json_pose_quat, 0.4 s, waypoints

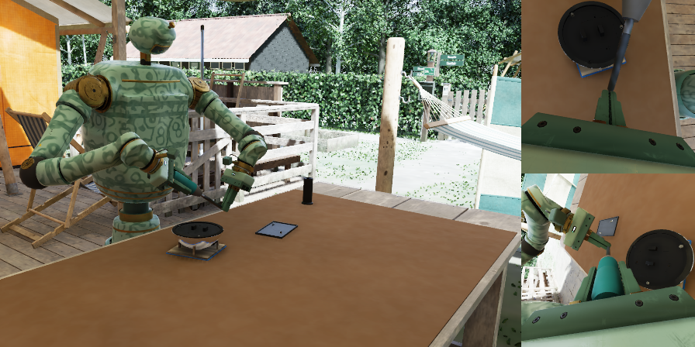R 434 -148 192, 20 79 -57, 58 -57 -58, 37. L 467 -13 102, -12 -47 -87, -97 25 0, 2. Base. Camera 1463 -1126 522, -60 78 -20, 79 61 3
{"right": {"position": [0.434, -0.148, 0.192], "rotation": [0.402, -0.856, -0.235, -0.227], "gripper": 0.037}, "left": {"position": [0.467, -0.013, 0.102], "rotation": [0.198, 0.593, -0.765, 0.153], "gripper": 0.002}, "base": [0.000, 0.000, 0.000]}

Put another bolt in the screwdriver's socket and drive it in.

{"right": {"position": [0.435, -0.141, 0.187], "rotation": [0.402, -0.855, -0.234, -0.228], "gripper": 0.028}, "left": {"position": [0.467, -0.012, 0.102], "gripper": 0.000}}
